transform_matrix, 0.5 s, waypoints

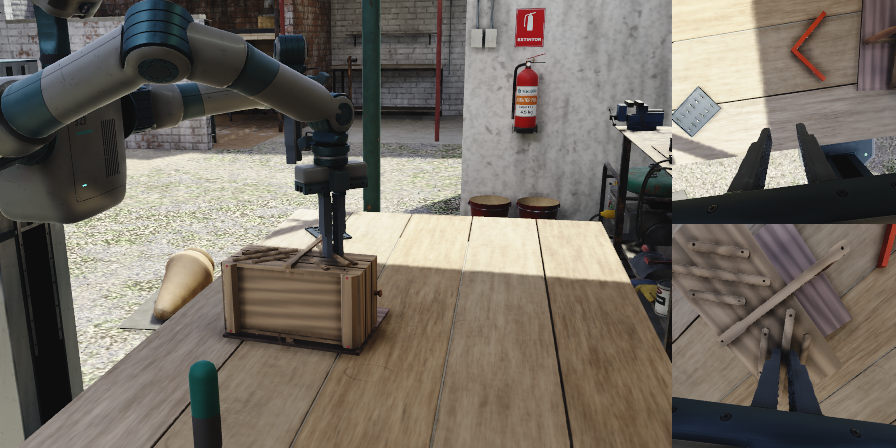R 663 -87 938, 1 0 -100, 77 64 0, 11. L 468 319 1041, 0 0 -100, 0 -100 0, 36. Base. Camera 962 -1292 1329, -23 94 -26, 97 23 -2
right matrix: -0.636 0.772 0.005 0.663 0.772 0.636 -0.002 -0.087 -0.005 0.003 -1.000 0.938; gripper: 0.011
left matrix: 1.000 0.000 -0.001 0.468 0.000 -1.000 0.001 0.319 -0.001 -0.001 -1.000 1.041; gripper: 0.036
base: 0.000 0.000 0.000

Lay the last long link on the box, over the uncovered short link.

right matrix: -0.636 0.772 0.004 0.663 0.772 0.636 0.011 -0.089 0.005 0.010 -1.000 0.929; gripper: 0.009
left matrix: 1.000 0.000 -0.003 0.467 0.000 -1.000 0.002 0.319 -0.003 -0.002 -1.000 1.041
